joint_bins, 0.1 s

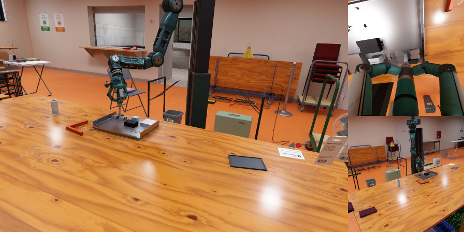R joints -22 13 83 40 -94 95, 396 204 122, -1 -1 -100, 36 -93 1, 24, tips 0 -21 134, 18 10 134, -17 10 133. Torso joints 816. Base. Camera 231 1474 494, -12 -93 -34, -99 11 5

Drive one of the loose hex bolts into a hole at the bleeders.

128 128 128 128 128 128 16 128 128 128 128 128 128 128 128 128 128 128 128 128
